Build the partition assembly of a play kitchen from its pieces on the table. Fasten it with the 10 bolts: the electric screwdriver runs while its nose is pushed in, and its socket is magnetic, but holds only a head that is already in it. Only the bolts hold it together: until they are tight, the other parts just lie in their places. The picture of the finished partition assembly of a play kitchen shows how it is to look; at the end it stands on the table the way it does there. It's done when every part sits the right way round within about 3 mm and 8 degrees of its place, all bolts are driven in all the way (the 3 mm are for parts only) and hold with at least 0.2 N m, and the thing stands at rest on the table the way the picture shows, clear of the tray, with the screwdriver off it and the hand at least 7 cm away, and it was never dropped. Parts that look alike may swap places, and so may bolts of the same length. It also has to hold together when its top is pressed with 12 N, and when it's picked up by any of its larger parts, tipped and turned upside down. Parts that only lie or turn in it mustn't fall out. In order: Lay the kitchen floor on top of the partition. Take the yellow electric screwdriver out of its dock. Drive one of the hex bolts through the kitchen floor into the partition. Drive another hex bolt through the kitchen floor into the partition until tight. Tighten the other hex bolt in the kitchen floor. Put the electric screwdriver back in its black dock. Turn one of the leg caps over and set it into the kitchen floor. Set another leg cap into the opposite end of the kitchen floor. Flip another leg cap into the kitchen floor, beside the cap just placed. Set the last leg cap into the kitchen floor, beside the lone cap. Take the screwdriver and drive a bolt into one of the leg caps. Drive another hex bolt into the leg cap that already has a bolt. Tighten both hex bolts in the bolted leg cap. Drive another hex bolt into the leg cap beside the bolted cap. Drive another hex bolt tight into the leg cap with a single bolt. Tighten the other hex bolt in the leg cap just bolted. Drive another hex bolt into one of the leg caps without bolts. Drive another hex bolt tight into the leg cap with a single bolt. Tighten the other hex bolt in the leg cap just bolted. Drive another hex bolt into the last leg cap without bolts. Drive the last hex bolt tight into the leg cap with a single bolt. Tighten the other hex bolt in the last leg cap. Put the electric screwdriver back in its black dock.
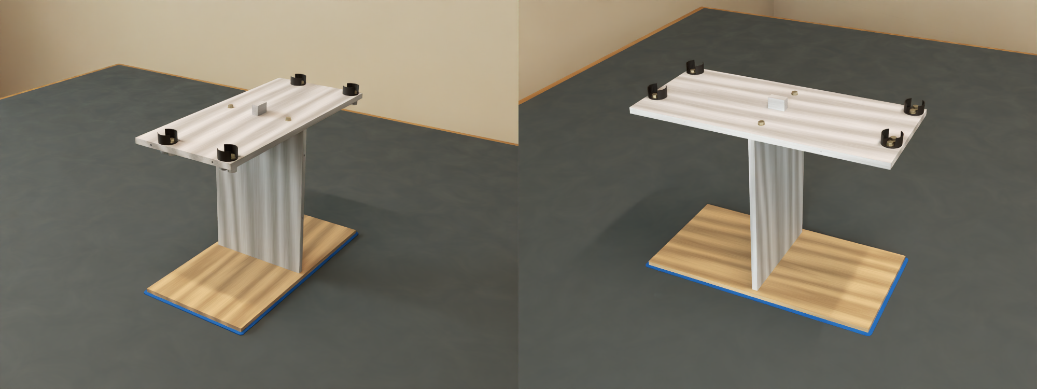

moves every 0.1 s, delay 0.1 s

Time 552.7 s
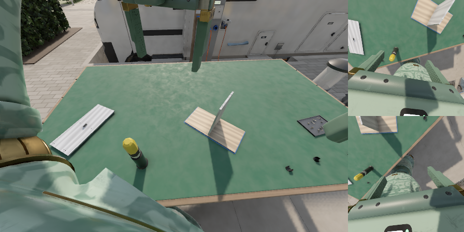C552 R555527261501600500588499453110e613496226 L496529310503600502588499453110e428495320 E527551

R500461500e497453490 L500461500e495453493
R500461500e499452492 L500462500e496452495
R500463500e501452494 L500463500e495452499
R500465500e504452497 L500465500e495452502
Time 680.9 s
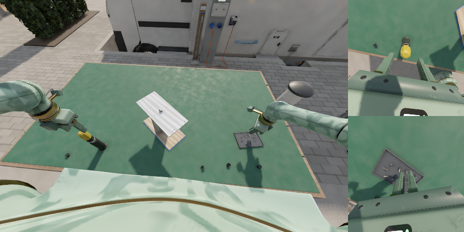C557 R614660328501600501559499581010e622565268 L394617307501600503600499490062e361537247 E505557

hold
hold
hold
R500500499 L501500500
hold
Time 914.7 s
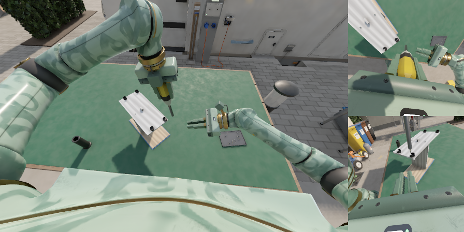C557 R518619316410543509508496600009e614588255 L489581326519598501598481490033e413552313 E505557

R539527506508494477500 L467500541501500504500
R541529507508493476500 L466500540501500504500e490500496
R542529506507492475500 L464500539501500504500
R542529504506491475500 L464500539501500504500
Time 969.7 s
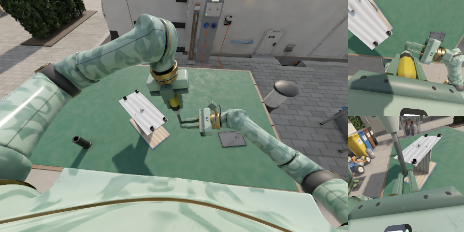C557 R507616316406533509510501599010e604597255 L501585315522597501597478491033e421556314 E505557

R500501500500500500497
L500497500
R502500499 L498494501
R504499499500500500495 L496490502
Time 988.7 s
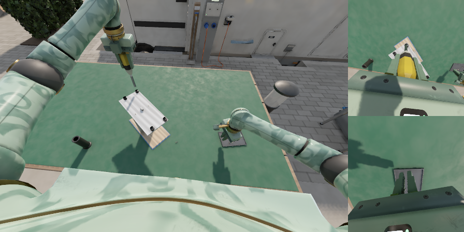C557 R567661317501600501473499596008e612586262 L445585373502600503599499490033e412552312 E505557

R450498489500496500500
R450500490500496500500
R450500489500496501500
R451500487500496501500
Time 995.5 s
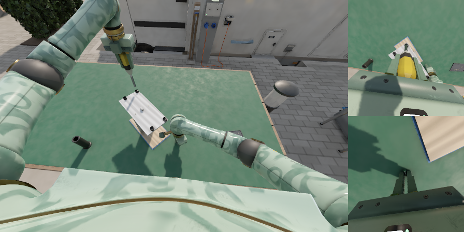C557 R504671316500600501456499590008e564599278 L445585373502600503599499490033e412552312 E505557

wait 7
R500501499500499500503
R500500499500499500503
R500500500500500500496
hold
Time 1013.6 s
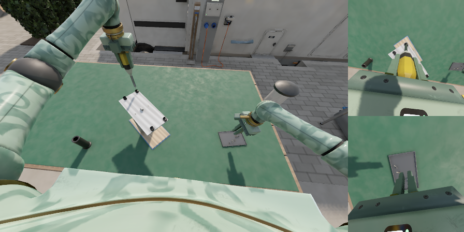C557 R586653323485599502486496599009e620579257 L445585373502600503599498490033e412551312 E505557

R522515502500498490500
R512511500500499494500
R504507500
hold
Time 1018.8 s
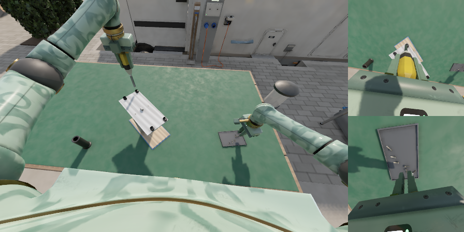C557 R597660324500600501482499598009e618581259 L445585373502600503599499490033e412551312 E505557

R504507500500506500500 L501504495
R507512501500510500500 L500507493
R508515501500511500500 L500508493
R507515501500508500500 L500507496
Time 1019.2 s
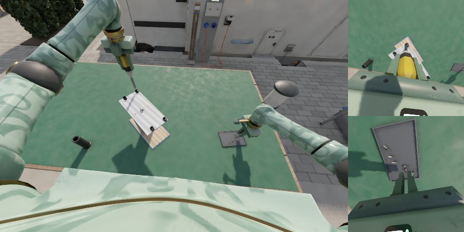C557 R598664324500600501490499599009e617582259 L445587372501600503600499490033e411553311 E505557

R505512500500505500500 L500504498
R502509499 L500501499
R500506498
R500503499 L499499499
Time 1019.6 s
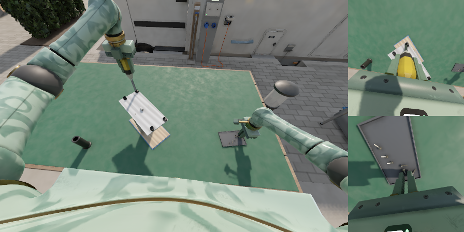C557 R600669325500600501498499600009e614585260 L445590371502600503599499490033e410555311 E505557

R500501499
L499499500
R500500499
L501499500
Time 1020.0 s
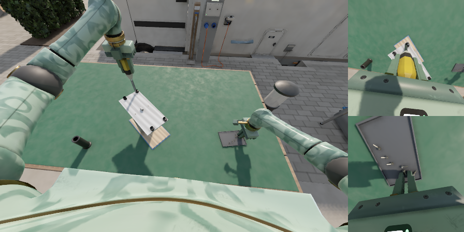C557 R600670324500600501498499600009e614585260 L445590371502600503599499490033e410555311 E505557

L502499500
L502499499
L501499498
L500500498
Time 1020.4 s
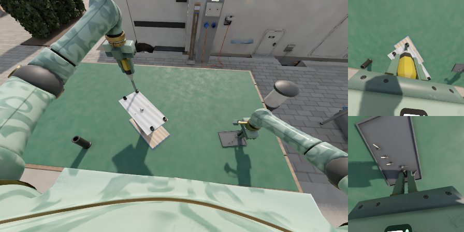C557 R600670324500600501498499600009e614585260 L445590371501600503599499490033e410555311 E505557

L499500499
hold
L499501500
hold
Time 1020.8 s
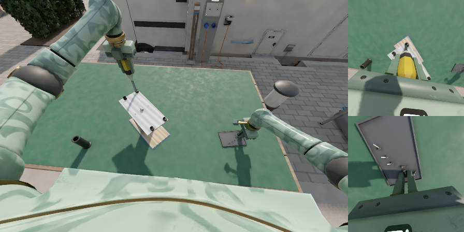C557 R600670325500600501498499600009e614585260 L445590371502600503599498490033e410555311 E505557

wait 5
L499500499
L500499499
R500499500500500500497 L500498499
L501495500
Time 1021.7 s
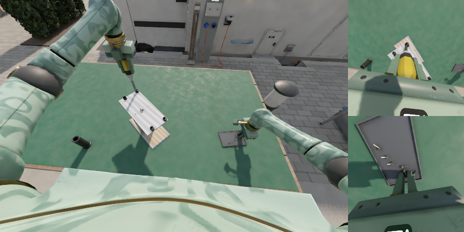C557 R600670324500600501498499600009e614585260 L445590371502600503599499490033e410555310 E505557

R500500499500500500495
L500498499
hold
L500499500
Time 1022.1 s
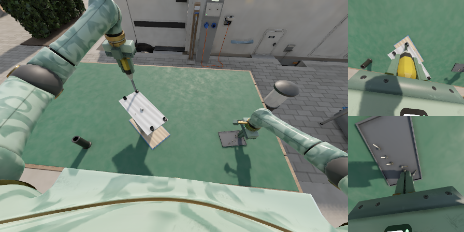C557 R600670325500600501498499600002e614585260 L445590371502600503599499490033e410554311 E505557

R500500500
L501499500
hold
L500500498
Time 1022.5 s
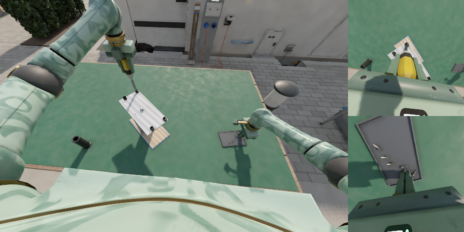C557 R600670325500600501498499600002e614585260 L445590371502600503599499490033e410555311 E505557

L499499498
hold
hold
L500499500
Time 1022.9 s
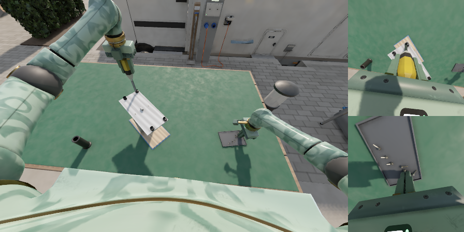C557 R600670325500600501498499600002e614585260 L445590371502600503599499490033e410555311 E505557

hold
L500500499e502504500
L500500499
hold
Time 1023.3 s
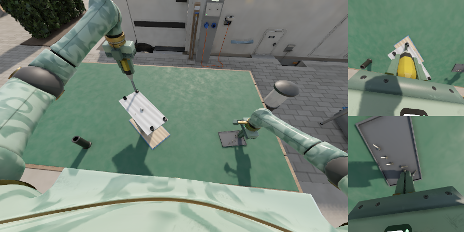C557 R600670325500600501498499600002e614585260 L445591371502600503600499490033e410556310 E505557

hold
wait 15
R500499499
R499496499 L501499499
R497492499 L501500499
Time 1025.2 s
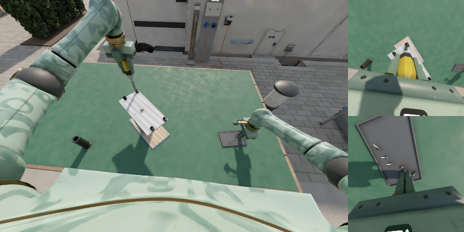C557 R600669324500600501498499600002e614585260 L445591371502600503600499490033e410556310 E505557

R493488499 L500501499
R485487499500501502500
R473488500500501504500 L500500500
R462491501501501506500
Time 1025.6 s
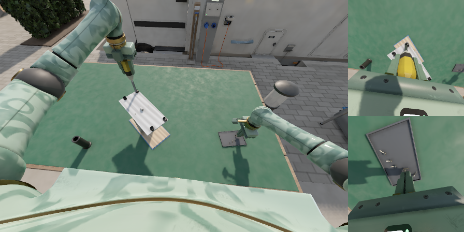C557 R596665324499600501499499600002e616584259 L445591371502600503599499490033e410556310 E505557

R453496501501501508500
R447499500500502509500 L500499499
R446500500500502508500
R446499500501501508500 L499499499
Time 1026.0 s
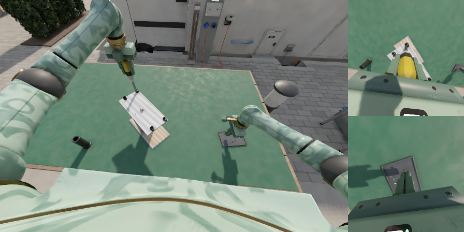C557 R576664325488599502501498600002e612586261 L445592371502600503599499490033e410557310 E505557

R447499500501501509500
R447499501501501509500 L499498500
R448498501500502508500 L500499501
R447497501500502508500
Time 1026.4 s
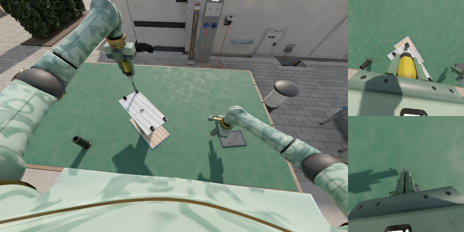C557 R554664325476597503503497600002e605591264 L445592371502600503600499490033e410557310 E505557

R446498501501501509500 L501499499
R446499501501501509500
R448498501500502508500 L500500499
R447498501500502508500 L500500499
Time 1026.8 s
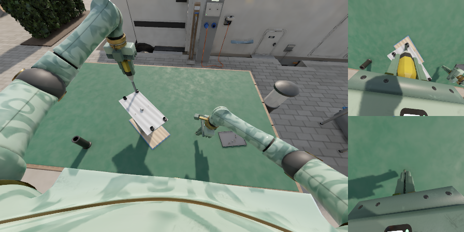C557 R529663326464593504506498600002e593597268 L445592371502600503599499490033e410557310 E505557

R444499502501501508500
R442499502501501509500
R444498502501502508500
R447498502500502508500
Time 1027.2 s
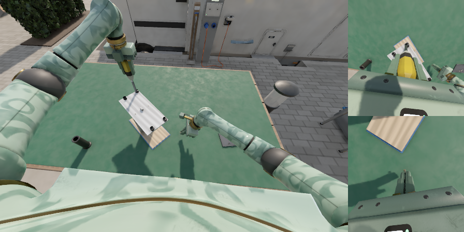C557 R505663327453588505509499600002e579601271 L445592371502600503599499490033e410557310 E505557

R451500502500501508500
R457502501500501507500
R465505500501501505500
R476506500501501503500
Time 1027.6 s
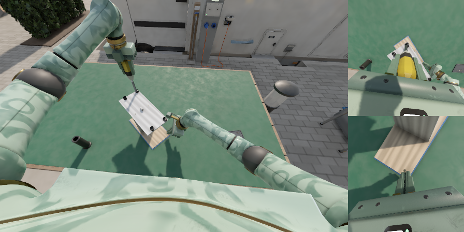C557 R488663327445584505510500600002e569602273 L445592371502600503599499490033e410557310 E505557

R488505500
R496504500
R498506500
R498507500
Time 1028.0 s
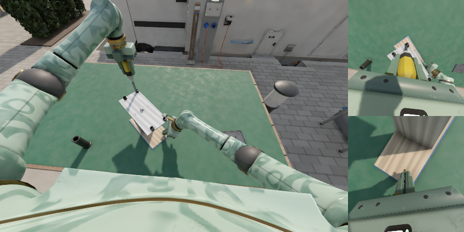C557 R483666328444583506511500599002e562603273 L445592371501600503599499490033e410557310 E505557

R498505500
R500503500
R500502500
hold
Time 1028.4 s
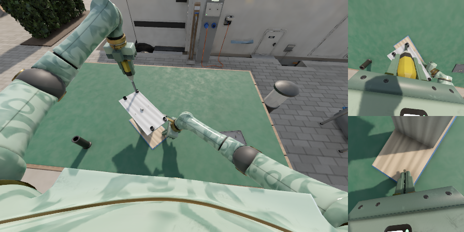C557 R483668328444583506511500599002e561603273 L445592371502600503599499490033e410557310 E505557

R501501500
hold
hold
R501502499500500500500
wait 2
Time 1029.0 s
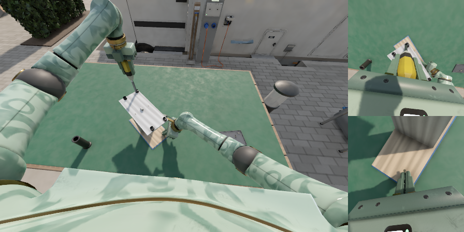C557 R482668328443582506511499599002e561603273 L445592371502600503599499490033e410557310 E505557

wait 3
L500499499
L500498499
L501497500
L501497500
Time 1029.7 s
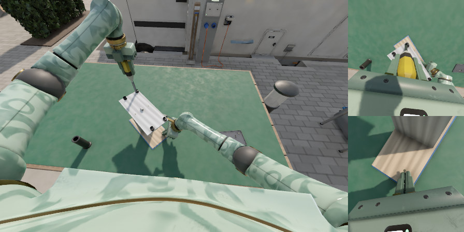C557 R483668328443582506511500599002e561603273 L445592371502600503599499490033e410557310 E505557

L500498499
hold
L499499499
L500499500
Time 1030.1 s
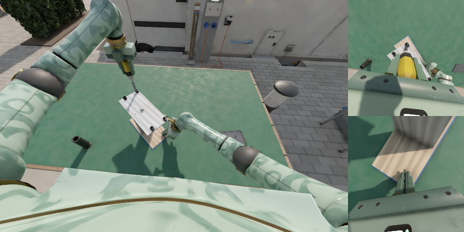C557 R483668328443582506511500599002e561603273 L445592371502600503599499490033e410557310 E505557

L500499501
L501498501
L502498499
hold
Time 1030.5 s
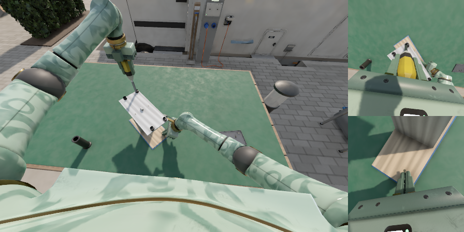C557 R483668328443582506511500599002e561603273 L445592371502600503600499490033e411556310 E505557

L501499498
hold
hold
L500499500
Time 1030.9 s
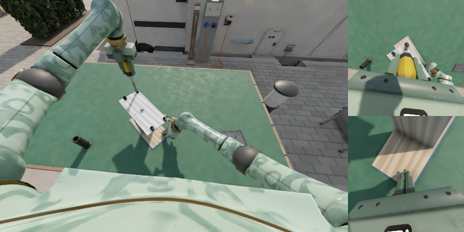C557 R483668328443582506511500599002e561603273 L446592370502600503599499490033e410557310 E505557

L499499500
hold
hold
hold
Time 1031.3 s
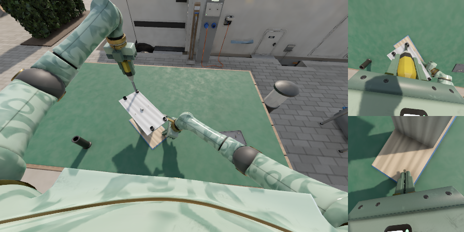C557 R483668328443582506511500599002e561603273 L445592371502600503599499490033e410557310 E505557

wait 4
L500500500
hold
hold
hold
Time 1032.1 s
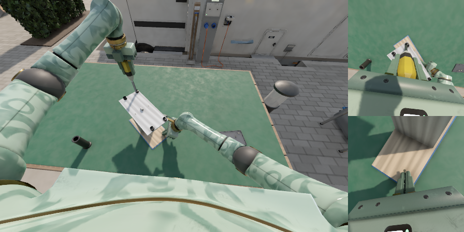C557 R483668328443582507511499599002e561603273 L445592371502600503599499490033e410557310 E505557

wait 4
L500499500
hold
L500498500
L500497500
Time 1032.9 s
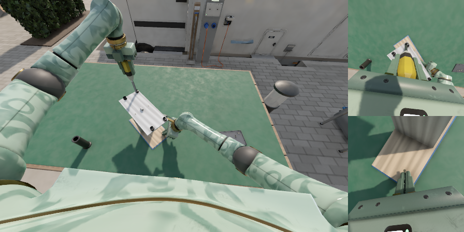C557 R483668328443582506511500599002e561603273 L445592371502600503599499490033e410557310 E505557

L500496500
L500497500
L501499500
L500500499
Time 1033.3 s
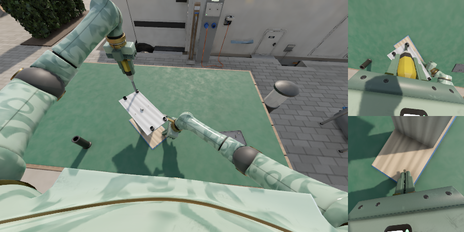C557 R483668328443582506511500599002e561603273 L445591371502600503600499490033e410556311 E505557

hold
L499499500
L499499500
L500499500
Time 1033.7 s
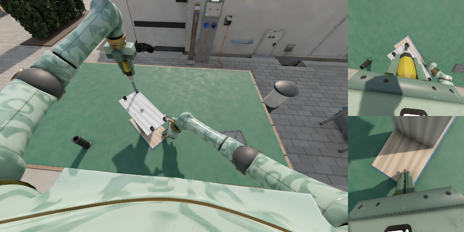C557 R483668328443582506511500599002e561603273 L445592371502600503599499490033e410556310 E505557

hold
L501499500
hold
hold
